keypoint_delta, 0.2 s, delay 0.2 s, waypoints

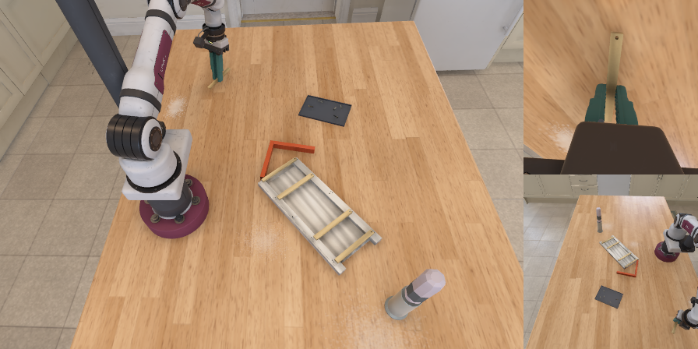R -193 689 888, -9 99 -14, 84 0 -54, 11. Camera 1489, -5 82 57, 100 6 0

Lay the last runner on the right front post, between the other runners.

R542492474507499493489499504
